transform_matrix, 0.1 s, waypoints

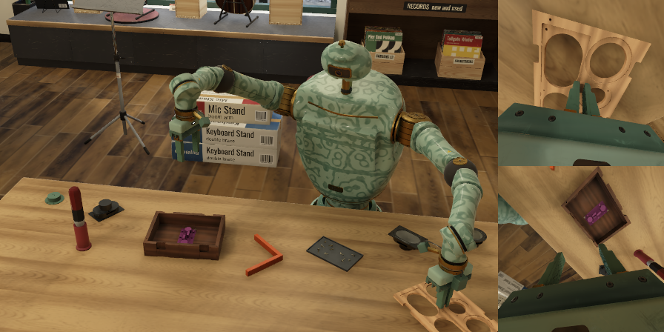R 658 -309 278, 0 0 -100, 100 -5 0, 64. L 657 497 53, 0 1 -100, -84 55 0, 7. Base. Camera 1856 582 1089, -75 -43 -50, -50 87 1
right matrix: 0.048 0.999 -0.003 0.658 0.999 -0.048 -0.001 -0.309 -0.001 -0.003 -1.000 0.278; gripper: 0.064
left matrix: -0.546 -0.838 -0.001 0.657 -0.838 0.546 0.006 0.497 -0.005 0.004 -1.000 0.053; gripper: 0.007
base: 0.000 0.000 0.000

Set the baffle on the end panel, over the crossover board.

right matrix: 0.044 0.999 0.008 0.658 0.999 -0.044 0.010 -0.309 0.010 0.008 -1.000 0.278
left matrix: -0.540 -0.842 -0.003 0.657 -0.842 0.540 -0.001 0.496 0.003 0.002 -1.000 0.078; gripper: 0.000
